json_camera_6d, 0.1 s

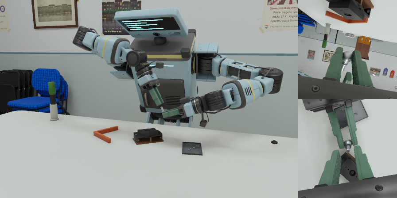R 44 13 1012, 46 89 -2, -34 15 -93, 24. L 73 63 1008, -89 27 36, -31 19 -93, 17. Base. Camera 397, 0 -98 -20
{"right": {"position": [0.044, 0.013, 1.012], "rotation": [0.822, -0.429, -0.373, -0.341, 0.152, -0.927], "gripper": 0.024}, "left": {"position": [0.073, 0.063, 1.008], "rotation": [0.324, 0.942, 0.085, -0.314, 0.191, -0.930], "gripper": 0.017}, "base": [0.000, 0.000, 0.000]}

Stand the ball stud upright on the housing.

{"right": {"position": [0.051, 0.025, 1.012], "rotation": [0.824, -0.428, -0.372, -0.347, 0.139, -0.927], "gripper": 0.024}, "left": {"position": [0.073, 0.063, 1.008], "rotation": [0.324, 0.942, 0.085, -0.314, 0.192, -0.930], "gripper": 0.006}, "base": [0.000, 0.000, 0.000]}
